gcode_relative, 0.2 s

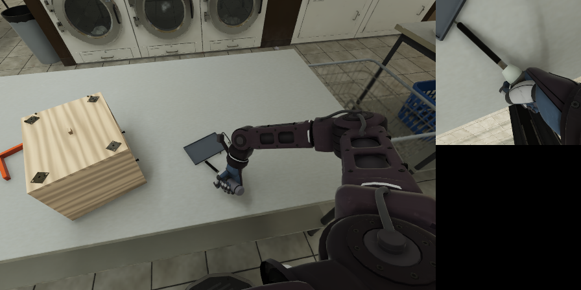R 385 -156 39, -21 88 -43, -14 -46 -88, 0, tips 29 53 86, 16 30 59, 4 29 59, -8 26 55, -18 25 53. Base. Head -26 51. Camera 119 -36 642, 56 -27 -78, -44 -90 0

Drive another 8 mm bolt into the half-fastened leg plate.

G91 G1 X1.0 Y0.7 Z4.2 A4.3 B0.9 C-1.8 S0.0
M100 (middle) -0.4 -0.9 -0.8
